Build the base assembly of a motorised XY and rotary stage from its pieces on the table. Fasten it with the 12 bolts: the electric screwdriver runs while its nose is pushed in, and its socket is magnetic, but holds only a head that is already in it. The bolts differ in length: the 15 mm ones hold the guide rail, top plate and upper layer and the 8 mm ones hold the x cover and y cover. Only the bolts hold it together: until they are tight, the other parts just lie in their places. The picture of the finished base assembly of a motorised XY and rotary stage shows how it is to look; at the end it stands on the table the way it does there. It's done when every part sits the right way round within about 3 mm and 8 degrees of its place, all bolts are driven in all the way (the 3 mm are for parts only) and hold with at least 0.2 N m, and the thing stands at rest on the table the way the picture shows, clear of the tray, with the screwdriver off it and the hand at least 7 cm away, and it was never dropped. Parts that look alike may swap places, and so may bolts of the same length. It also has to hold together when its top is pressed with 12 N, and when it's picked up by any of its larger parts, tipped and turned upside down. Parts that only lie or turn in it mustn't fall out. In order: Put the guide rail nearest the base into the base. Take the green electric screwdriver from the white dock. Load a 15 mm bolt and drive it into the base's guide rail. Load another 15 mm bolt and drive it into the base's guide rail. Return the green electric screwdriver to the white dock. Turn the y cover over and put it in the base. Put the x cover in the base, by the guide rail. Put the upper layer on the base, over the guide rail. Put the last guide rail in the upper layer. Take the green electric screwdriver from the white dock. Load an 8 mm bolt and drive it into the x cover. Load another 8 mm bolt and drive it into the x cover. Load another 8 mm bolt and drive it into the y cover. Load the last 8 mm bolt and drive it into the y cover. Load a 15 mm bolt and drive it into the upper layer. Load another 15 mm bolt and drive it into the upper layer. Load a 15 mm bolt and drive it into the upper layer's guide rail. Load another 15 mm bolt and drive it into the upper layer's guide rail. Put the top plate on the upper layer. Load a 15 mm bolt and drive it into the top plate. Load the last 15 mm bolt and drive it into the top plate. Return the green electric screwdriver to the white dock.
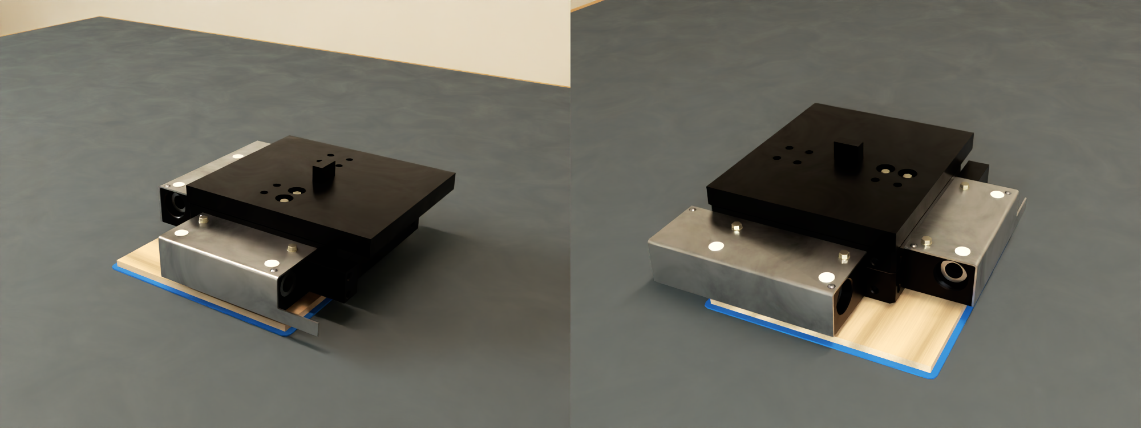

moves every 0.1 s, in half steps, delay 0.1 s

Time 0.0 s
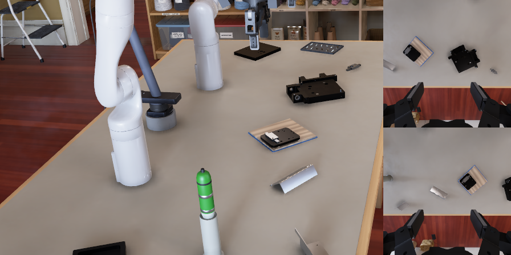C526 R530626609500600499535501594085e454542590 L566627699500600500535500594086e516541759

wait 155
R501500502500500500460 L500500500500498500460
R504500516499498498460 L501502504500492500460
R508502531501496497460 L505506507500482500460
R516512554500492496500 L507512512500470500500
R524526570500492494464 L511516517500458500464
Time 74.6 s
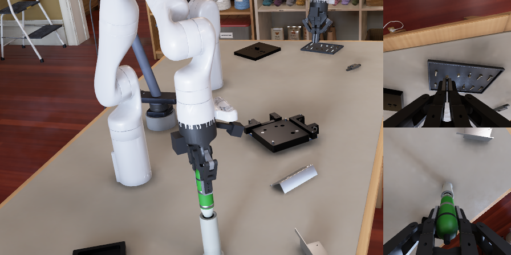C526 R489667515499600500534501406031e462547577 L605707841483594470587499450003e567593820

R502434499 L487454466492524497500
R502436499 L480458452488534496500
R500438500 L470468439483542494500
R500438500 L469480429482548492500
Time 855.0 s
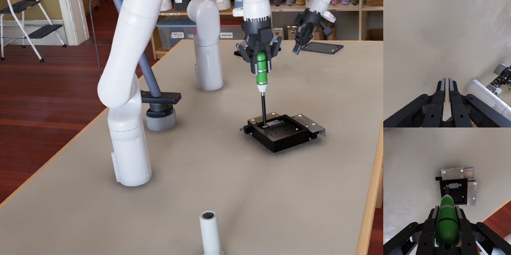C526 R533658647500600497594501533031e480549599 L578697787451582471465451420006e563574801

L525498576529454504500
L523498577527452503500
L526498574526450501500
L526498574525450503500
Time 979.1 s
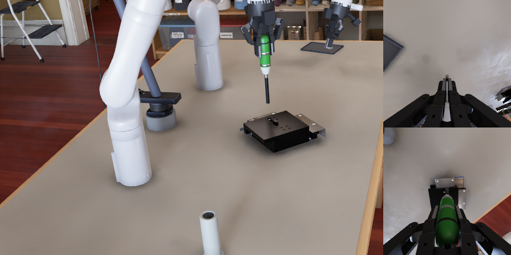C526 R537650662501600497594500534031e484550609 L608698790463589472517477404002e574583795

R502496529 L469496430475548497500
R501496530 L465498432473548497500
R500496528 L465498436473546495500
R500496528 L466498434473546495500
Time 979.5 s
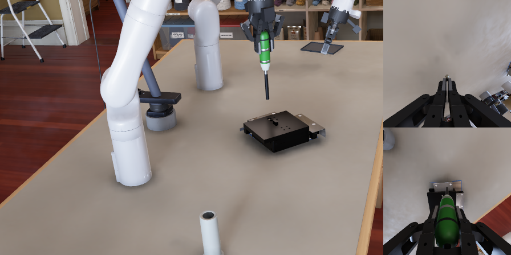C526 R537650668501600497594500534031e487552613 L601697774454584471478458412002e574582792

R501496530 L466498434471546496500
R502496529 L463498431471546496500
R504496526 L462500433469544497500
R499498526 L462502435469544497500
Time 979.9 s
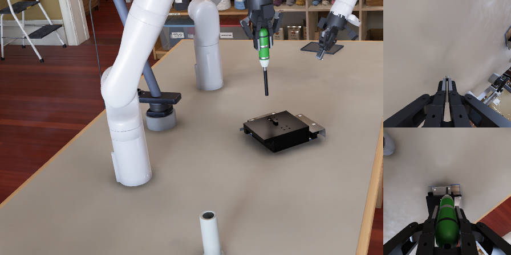C526 R538649674501600497594500534031e490553616 L593697760447580471450443434002e575583791

R500498528 L464502439467542498500
R500498528 L459502438467542498500
R504498526 L458500439464542496500
R502498529 L455500438464542495500e510518509
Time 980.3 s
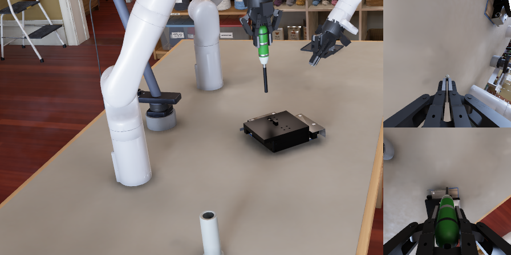C526 R538649680501600497594500534031e492555620 L585697747440574470433433468002e578586791

R501498530 L454500441464540495500
R500498528 L453500443463538497500
R500498528 L455502442463538497500
R502496529 L451504439460538496500
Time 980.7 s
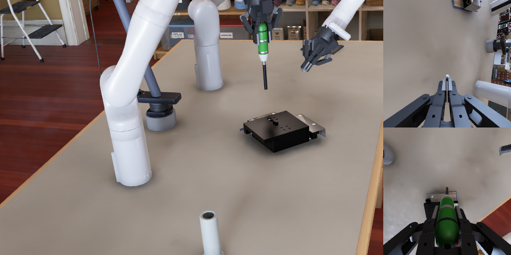C526 R538649686501600497594500534031e494557624 L575697735433568470427432507002e580591792

R502498527 L452504441459536494500
R502498527 L452504446460536496500
R501500525 L454504447458534497500
R502500527 L452504446458534497500
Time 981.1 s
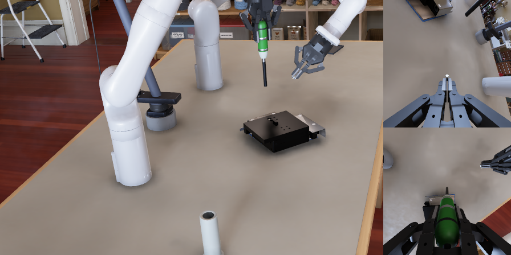C526 R538649691500600497594501534031e495558627 L567698724428563470430440540002e583596792

R502506527 L450506448457534495500
R502510527 L448508449456532496500
R501510525 L452510452456530496500
R502512521 L452512454456530496500
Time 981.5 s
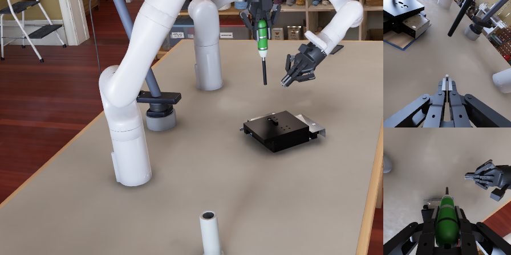C526 R539650697501600497594500534031e498561633 L555699712422555470445463575002e589609792

R501520515 L453514456456528496500
R501528508 L455516459458526497500
R503532501 L464520467466520496500
R500534500 L474524476475514497500
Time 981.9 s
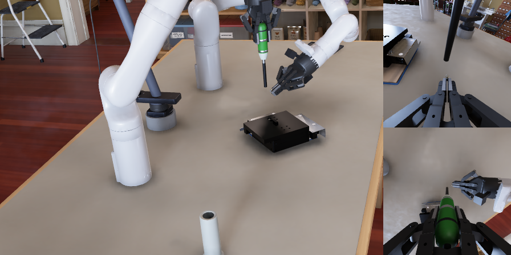C526 R539655700501600497594500534031e499563635 L545702703418548470461491592002e594622790

R499530498 L486526486485508499500
R499526498 L496524495
R502514499 L502518499
R500506500 L500510500
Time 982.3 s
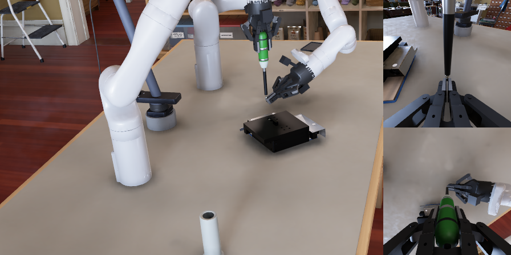C526 R539662699501600497594500534031e501564635 L543707700416546470466500594002e595629789

L497504499499500498500
R498498501
R500498500
L503500501
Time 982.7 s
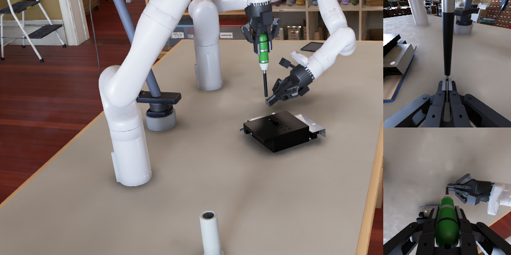C526 R539662699501600497594500534031e501564635 L542708700417546470466500594002e595629789

hold
hold
hold
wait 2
R497502499
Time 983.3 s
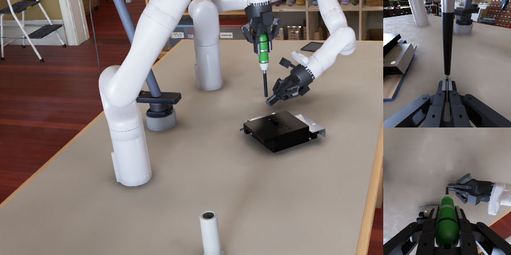C526 R539662699501600497594500534031e501564635 L543708700417546470466500594002e595629789

hold
R499504498
hold
hold
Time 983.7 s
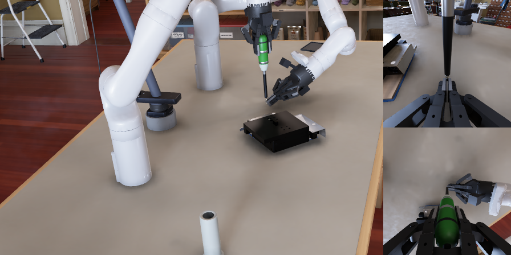C526 R539663699501600497594500534031e501564635 L543708700417546470466500594002e595629789

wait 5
R498502501
R498508501
hold
hold
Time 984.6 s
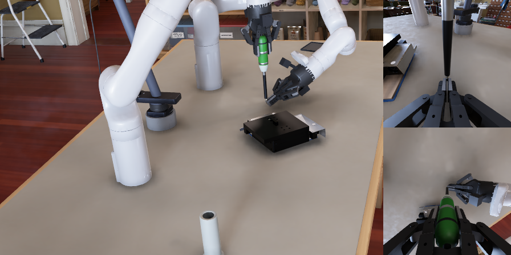C526 R539664699501600497594500534031e501564635 L543708700417546470466500594002e595629789

hold
R501500502
hold
hold
R500500500500492500500
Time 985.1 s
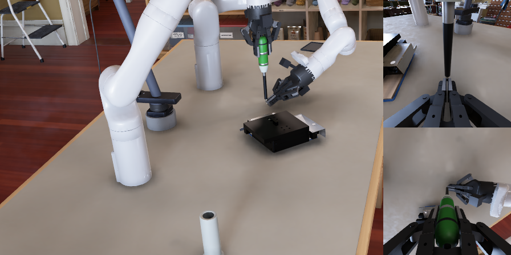C526 R539664699501600497594500534031e501565635 L543708700417546470466500594002e595629789

R502500499500472500500
R502500499500454500500
R503500501500446500500
R501500502500444500500
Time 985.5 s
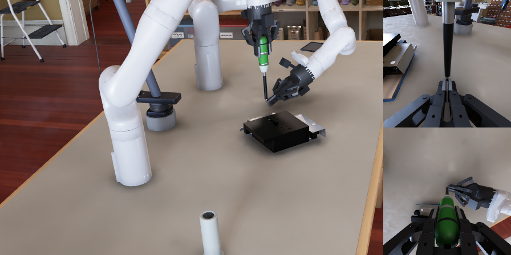C526 R539664699501600497587500550031e502565634 L543708700417546470466500594002e595629789

R501498502500444500500
R500496500503446501500
R500498500503446501500
R499498503500458500500
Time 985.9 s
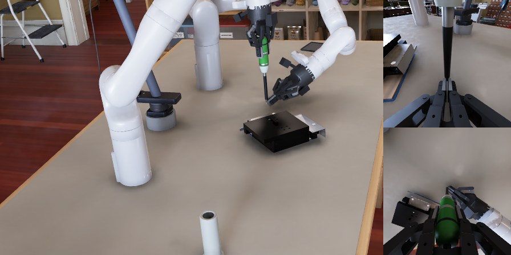C526 R539665699502600498560501580031e505567632 L543708700417546470466500594002e595629789

R499498503500490500500
R500498500501516502500
R500498500503516501500
hold
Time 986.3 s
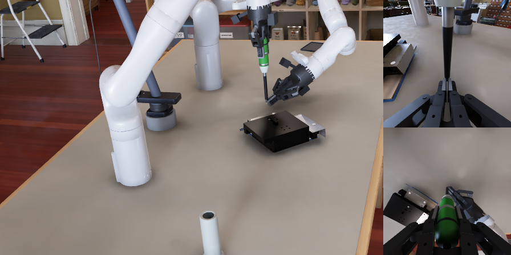C526 R539665699502600498550501587031e505567631 L543708700417546470466500594002e595629789

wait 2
R500496500
L499500498500500500514
L499502498500500500504
L500502500
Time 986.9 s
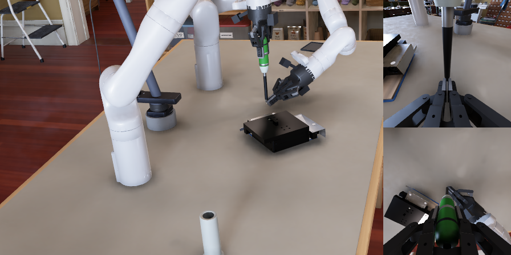C526 R539665699502600498552501585031e505567631 L543708700417546470466500594002e595629789

hold
hold
hold
hold
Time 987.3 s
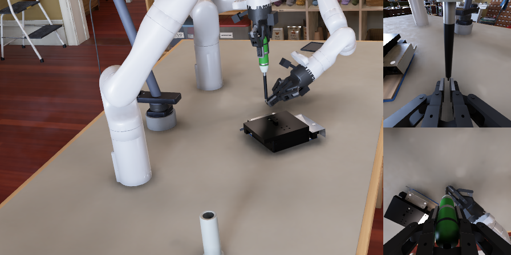C526 R539664699502600499552500585031e505567631 L543708700417546470466500594010e595629789

hold
hold
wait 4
R500496500
R498490501
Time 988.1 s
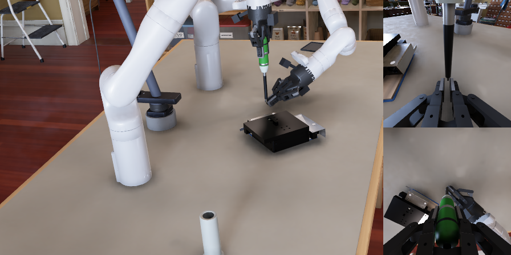C526 R539664699502600499552500585031e505567631 L543708700417546470466500594010e595629789

R498478501
R498460501
R500452500
R500462500
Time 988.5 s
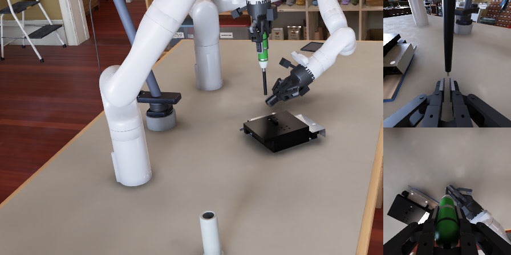C526 R539657699502600499552500585031e503565630 L543708700417546470466500594010e595629789

R500480500
R500492500
hold
hold
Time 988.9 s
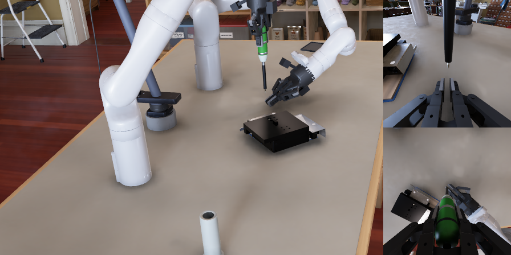C526 R539655699502600499552500585031e503565630 L543708700417546470466500594010e595629789

hold
hold
R500498500
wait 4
R500496500 L502498499
R500492496500502500500 L505496502
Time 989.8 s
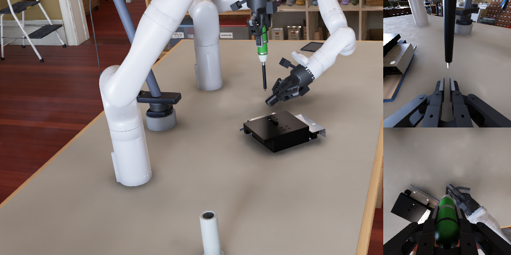C526 R539655699502600499552500585031e503565630 L543708700417546470466500594010e595629789

R502482482500508500500 L515492507502500499500
R502472461499516498500 L524484512506498498500
R502470433500526500500 L534474515512494493500
R499474413500532500500 L537468518518490487540
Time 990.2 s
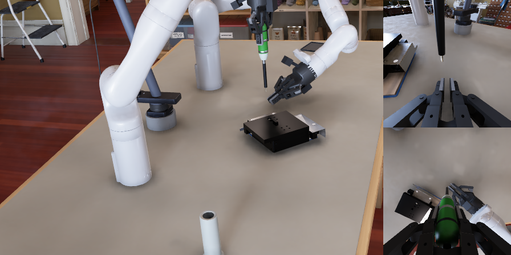C526 R539651694502600498559500581031e499561625 L546706702417548470465498594010e594624790

R501482395500538500500 L537462524528486479500
R497486390501542502500 L537460529537482473500
R497488386499544503500 L537456529540476470500
R497492390498542501500 L535458531542472469500
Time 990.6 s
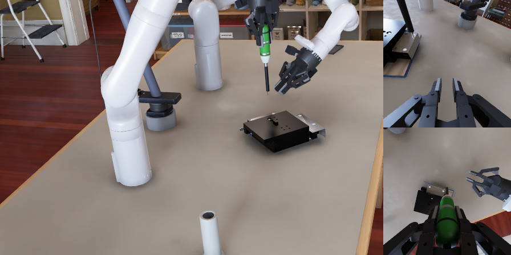C526 R539648673501600498579500561031e489552611 L554698707430566474453485587044e585598788

R497500396498538501500 L538456533539470468500
R499512408498534501500 L540456532536470465500
R499522430500526500500 L541456534535468463500
R497526458500516500500 L538456533533466464500
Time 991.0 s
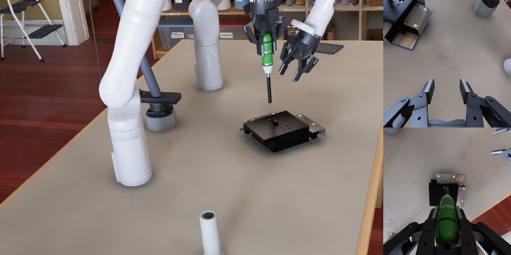C526 R538649652501600498592500539031e480548604 L562689714453586482431477569050e567570782

R498526479498508501500 L539456534529464463500
R502518493 L539458534524464463500
R502510499 L541462534522464462500
L537468531519468465500
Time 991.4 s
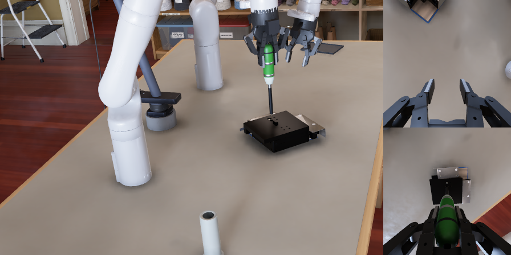C526 R538654648500600497594501534031e481549603 L570681721480598492411486544050e545552774

R500500500 L530476527513476472500
L518484519508484482500
L511490511505490490500
hold
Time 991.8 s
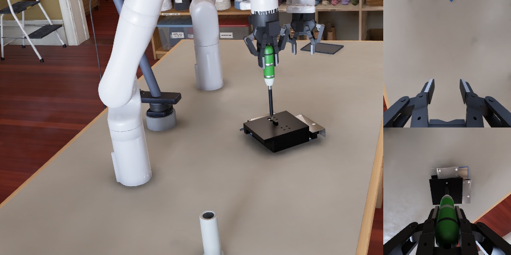C526 R538655648500600497594501534031e481549603 L575676726498600499404498528050e534547771

hold
hold
hold
hold
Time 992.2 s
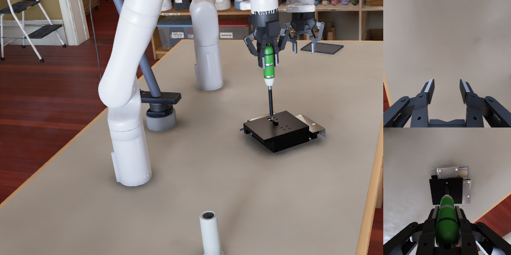C526 R538655648500600497594501534031e481549603 L576676726499600500404500527050e533547771

hold
hold
hold
hold
R500500500
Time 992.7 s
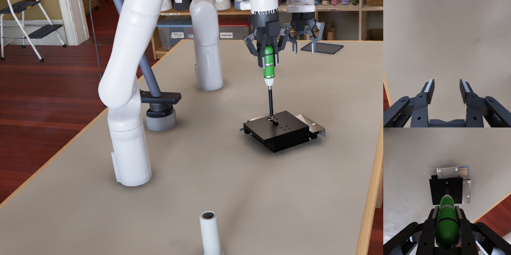C526 R538654648500600497594501534031e481549603 L576676726499600500404500527050e533547771

R500504500
R500506500
R501506502
R501504502
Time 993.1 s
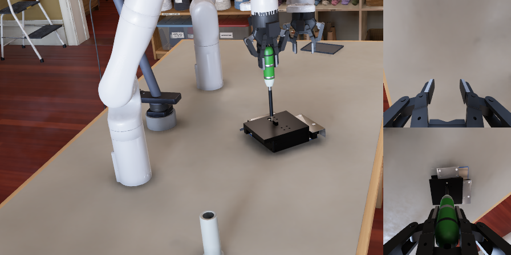C526 R538656648500600497594501534031e481549603 L576676726499600500404500527050e533547771

R501504502
R500504500
R500506500
R500506500
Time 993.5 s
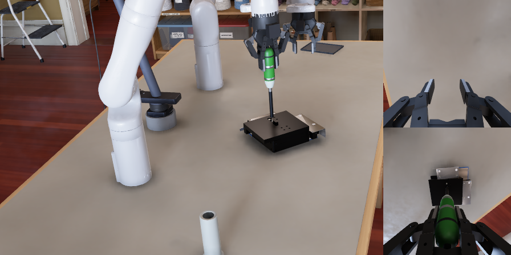C526 R538657649500600497594501534031e482549603 L576676726499600500404500527050e533547771

R500504500
hold
R500500500
hold
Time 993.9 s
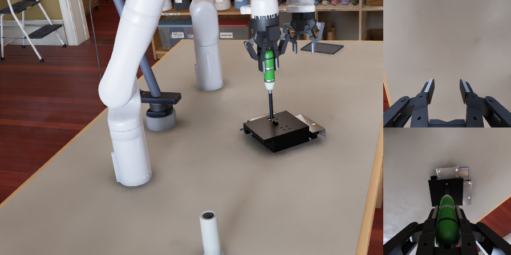C526 R538658649500600497594501534031e482549603 L576676726499600500404500527050e533547771

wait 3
R500504500
R500508500
R500510500
R500508500
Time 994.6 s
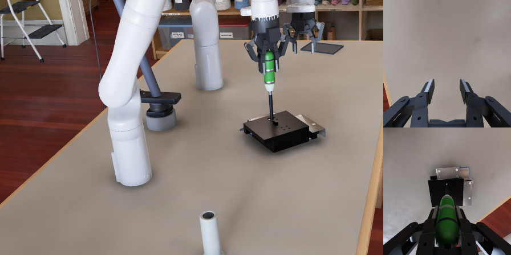C526 R538659649500600497594501534031e483550603 L576676726499600500404500527050e533547771

R500510500
R500510500
R500510500
R500512500
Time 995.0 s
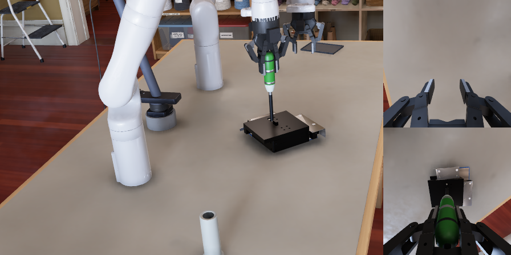C526 R539660649500600497594501534031e483550604 L576676726499600500404500527050e533547771

hold
hold
R499510498
R499512498
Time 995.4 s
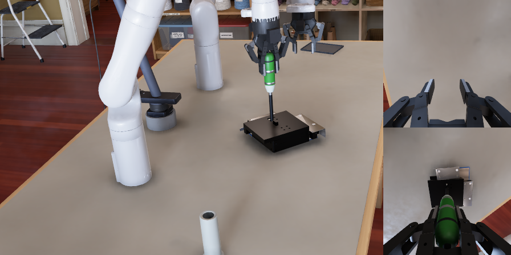C526 R539660649500600497594501534031e484550604 L576676726499600500404500527050e533547771

hold
hold
R500512500
hold
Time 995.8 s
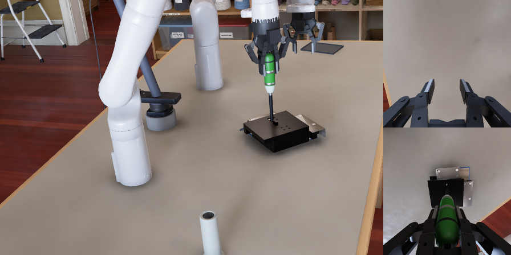C526 R539660649500600497594501534031e484550604 L576676726499600500404500527050e533547771

hold
R499512498
hold
R500512500
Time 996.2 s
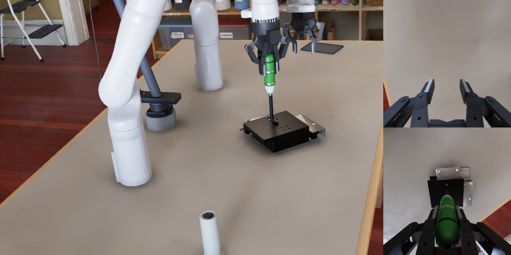C526 R539661649500600497594501534031e484550603 L576676726499600500404500527050e533547771

hold
hold
R499512498
hold
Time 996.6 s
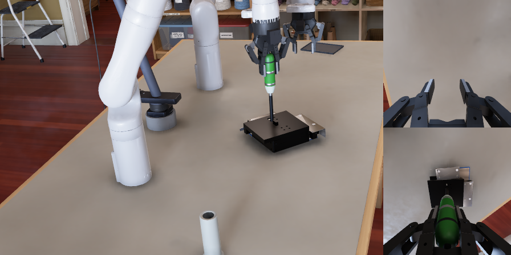C526 R539661649500600497594501534031e484550604 L576676726499600500404500527050e533547771

R499512498
hold
hold
R499512498
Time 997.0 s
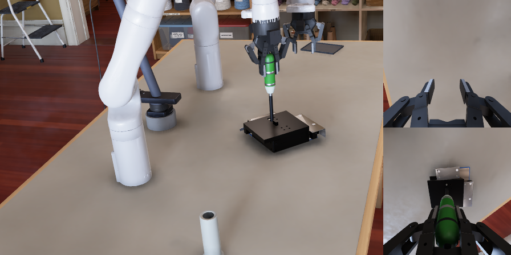C526 R539661649500600497594501534031e484550604 L576676726499600500404500527050e533547771

R500514500
hold
hold
R499512498
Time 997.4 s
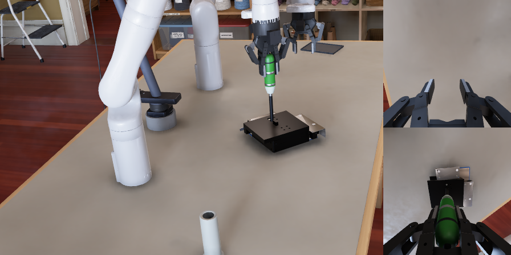C526 R539661649500600497594501534031e484550604 L576676726499600500404500527050e533547771

hold
hold
R500512500
R500514500
